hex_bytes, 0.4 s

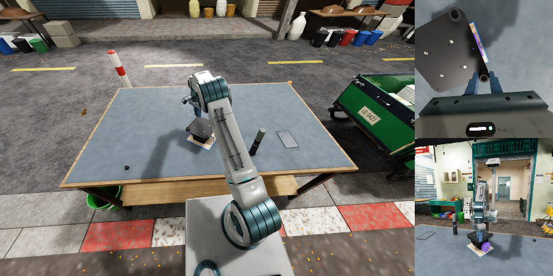R -63 620 695, 0 100 -1, -70 0 72, 24. Base. Camera 756, 0 78 62, 100 0 0

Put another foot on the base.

8007EC87F800800800FFD800800800
